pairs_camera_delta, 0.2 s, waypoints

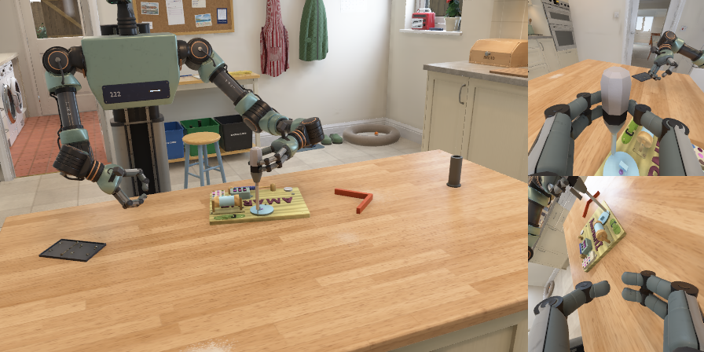R -350 54 1397, 79 41 45, -17 85 -49, 14, tips 0 -16 129, 12 15 131, -12 15 131. L -19 -37 1385, -74 46 -49, -63 -24 74, 27, tips 0 21 144, 12 -23 146, -12 -23 146. Base. Camera 617, -4 -94 -34

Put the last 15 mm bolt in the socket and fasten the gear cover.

R: position x=+0 y=+0 z=+0 grip=-1 thumb thumb_x=+0 thumb_y=+0 thumb_z=+0 index index_x=+0 index_y=+0 index_z=+0 middle middle_x=+0 middle_y=+0 middle_z=+0 | L: position x=+0 y=+0 z=+1 grip=-15 thumb thumb_x=+0 thumb_y=-31 thumb_z=-15 index index_x=+0 index_y=+26 index_z=-10 middle middle_x=+0 middle_y=+26 middle_z=-10
